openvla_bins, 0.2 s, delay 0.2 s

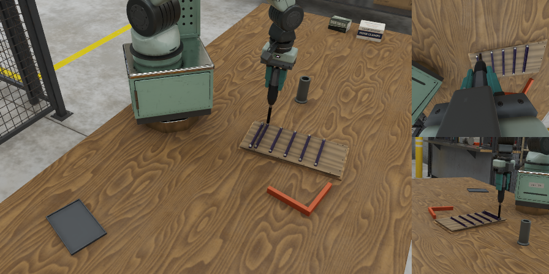R 212 -165 1176, -2 76 66, 91 28 -30, 30. Camera 809, 1 -76 -65

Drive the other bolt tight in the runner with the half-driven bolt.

128 128 128 128 128 127 0
